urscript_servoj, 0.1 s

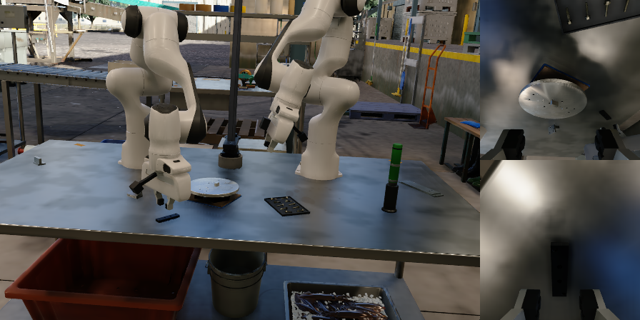R joints 31 34 -9 117 10 30 59, 608 -139 813, 0 0 -100, -69 -73 0, 31. L joints 31 -16 2 164 40 24 -83, 383 154 948, 6 -33 -94, 99 17 0, 58. Camera 1883 150 1309, -96 -6 -27, -7 100 4
servoj([0.5469, 0.5862, -0.1542, 2.0436, 0.1696, 0.5240, 1.0249]) # right
rq_move(155) # right
servoj([0.5395, -0.2844, 0.0263, 2.8646, 0.6998, 0.4154, -1.4561]) # left
rq_move(71) # left

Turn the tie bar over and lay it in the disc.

servoj([0.5436, 0.6006, -0.1505, 2.0396, 0.1736, 0.5139, 1.0233]) # right
servoj([0.5397, -0.2846, 0.0258, 2.8647, 0.7006, 0.4154, -1.4569]) # left
